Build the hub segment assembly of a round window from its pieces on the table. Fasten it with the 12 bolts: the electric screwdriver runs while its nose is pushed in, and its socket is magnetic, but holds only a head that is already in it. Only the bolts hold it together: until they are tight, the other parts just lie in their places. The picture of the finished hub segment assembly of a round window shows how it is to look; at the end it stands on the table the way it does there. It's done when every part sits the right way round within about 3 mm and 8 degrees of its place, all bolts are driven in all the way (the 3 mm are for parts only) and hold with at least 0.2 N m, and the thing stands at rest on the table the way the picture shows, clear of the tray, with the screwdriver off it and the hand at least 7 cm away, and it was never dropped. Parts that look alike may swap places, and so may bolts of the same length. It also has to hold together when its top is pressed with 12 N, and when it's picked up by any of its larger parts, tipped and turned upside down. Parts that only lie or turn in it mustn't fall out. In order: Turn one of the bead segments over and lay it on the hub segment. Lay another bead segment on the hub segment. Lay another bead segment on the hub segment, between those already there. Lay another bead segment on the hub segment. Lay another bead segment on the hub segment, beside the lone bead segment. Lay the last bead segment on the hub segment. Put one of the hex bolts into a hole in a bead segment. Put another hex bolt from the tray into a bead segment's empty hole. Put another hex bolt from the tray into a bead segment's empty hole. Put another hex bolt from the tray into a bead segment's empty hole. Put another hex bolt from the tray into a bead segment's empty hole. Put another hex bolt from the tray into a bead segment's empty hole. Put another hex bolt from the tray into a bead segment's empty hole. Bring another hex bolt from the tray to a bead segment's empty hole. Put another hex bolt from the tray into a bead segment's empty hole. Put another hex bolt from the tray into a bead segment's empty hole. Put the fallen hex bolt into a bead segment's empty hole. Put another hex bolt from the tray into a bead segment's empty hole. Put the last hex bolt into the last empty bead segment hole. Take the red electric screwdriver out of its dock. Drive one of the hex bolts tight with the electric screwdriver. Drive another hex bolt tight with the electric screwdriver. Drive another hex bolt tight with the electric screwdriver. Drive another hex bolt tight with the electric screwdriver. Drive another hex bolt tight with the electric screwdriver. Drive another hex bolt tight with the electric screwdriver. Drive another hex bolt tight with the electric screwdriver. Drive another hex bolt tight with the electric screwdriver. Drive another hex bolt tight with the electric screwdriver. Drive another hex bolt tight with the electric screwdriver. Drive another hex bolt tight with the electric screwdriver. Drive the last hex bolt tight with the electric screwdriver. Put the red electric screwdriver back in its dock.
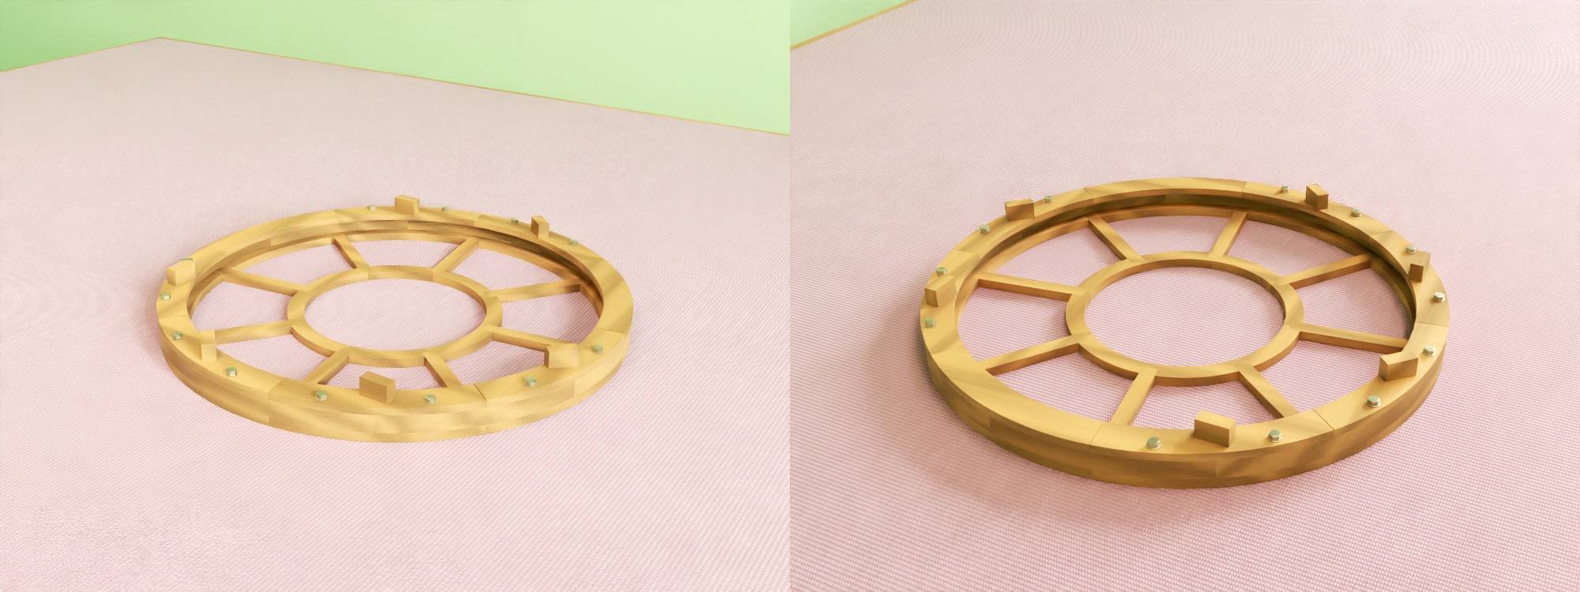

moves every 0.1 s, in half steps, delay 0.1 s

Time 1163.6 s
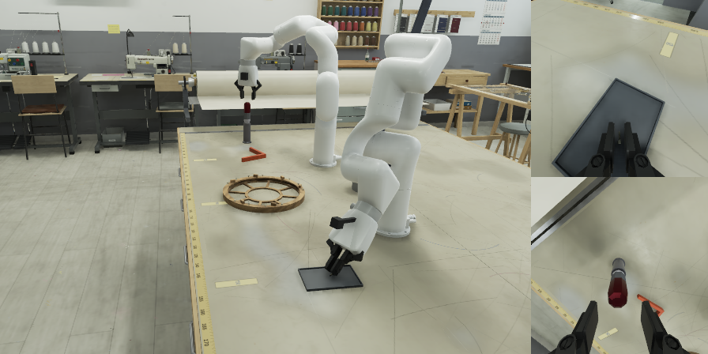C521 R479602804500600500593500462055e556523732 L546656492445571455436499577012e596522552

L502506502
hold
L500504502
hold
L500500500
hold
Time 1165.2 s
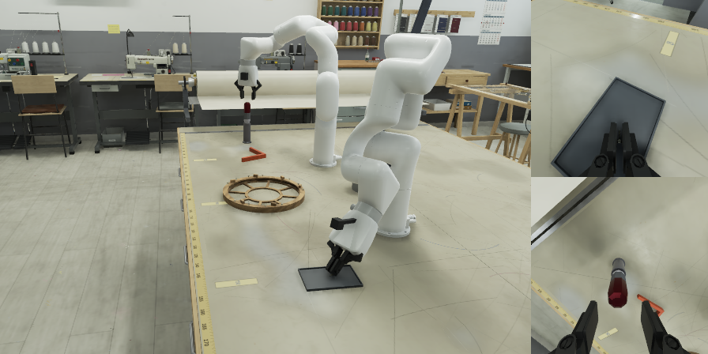C521 R479602804500600500593500462055e556523732 L546657492445571455436500577007e596522551

hold
hold
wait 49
L500498502
L496492501
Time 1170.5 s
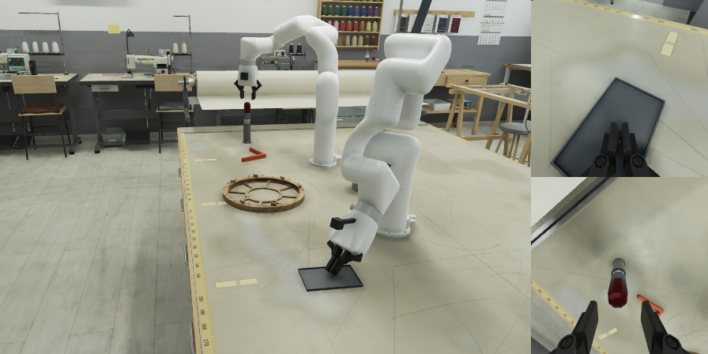C521 R479602804500600500593500462055e556523732 L546657492445571455436500577006e596522551

L487482504500504500500
L474476511500510500500
L459474519500522500500
L448474527500536500500
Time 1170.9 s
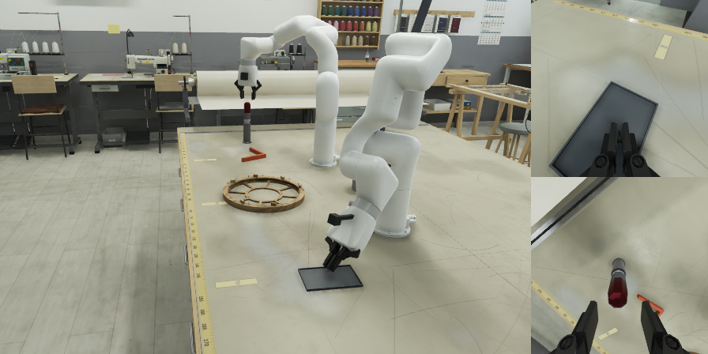C521 R479602804500600500593500462055e556523732 L544654493444571457439499579006e598522555

L441478534500546500500
L438480540500552500500
L436482544500556500500
L437486546500554500500
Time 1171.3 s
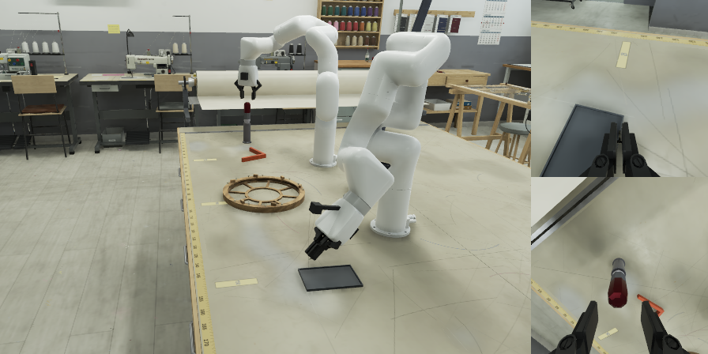C521 R479602804500600500593500462055e556523732 L532649501433571477467499594006e599521558

L441490551500552502500
L440488553500552502500
L446492557498552498500
L448490558499550494500
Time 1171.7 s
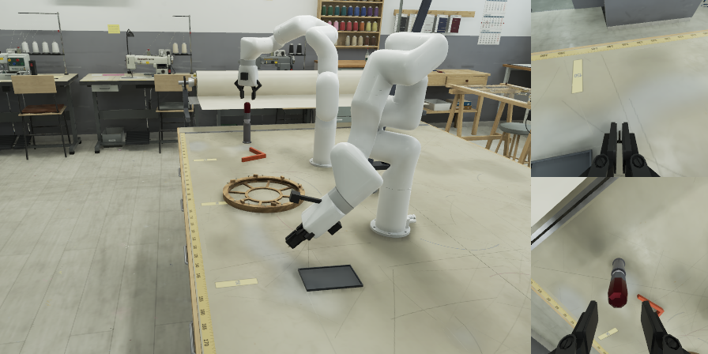C521 R479602804500600500593500462055e556523732 L519646511429571504506500600006e597522556

L452492560497548490500
L452492560495546489500
L455496565495546489500
L457494567493546489500
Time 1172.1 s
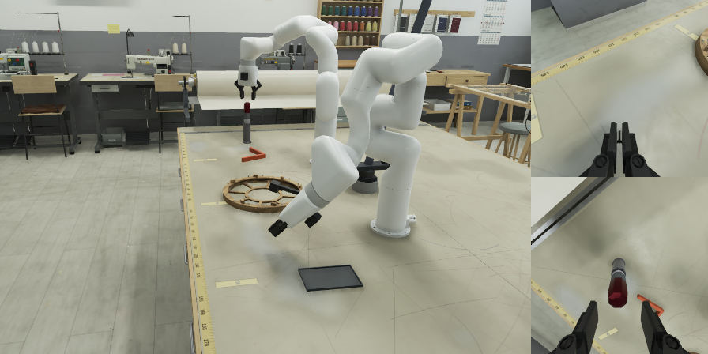C521 R479602804500600500593500462055e556523732 L508645524440575526541500591006e593522555

L460494573492546487500
L462492572489546488500
L466496572489544488500
L470498573489542490500
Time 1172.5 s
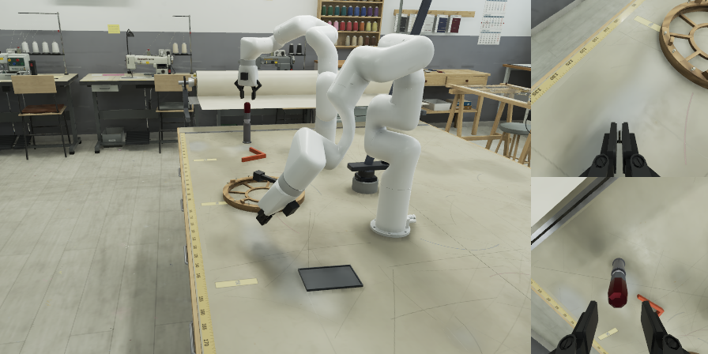C521 R479602804500600500593500462055e556523732 L499643539458582539569500572006e589523555

L474498575487542490500
L478498576485540490500
L477496582483540492500
L481496580483538494500
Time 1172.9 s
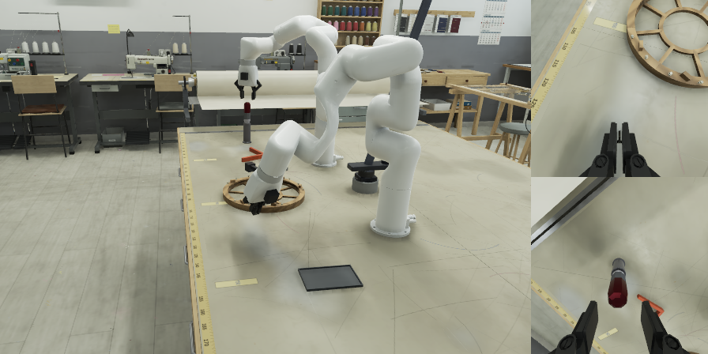C521 R479602804500600500593500462055e556523732 L493643555478588541588500547006e585524555

L481496584482540496500
L485500585480540495500
L488502587480538495500
L488500589478536497500
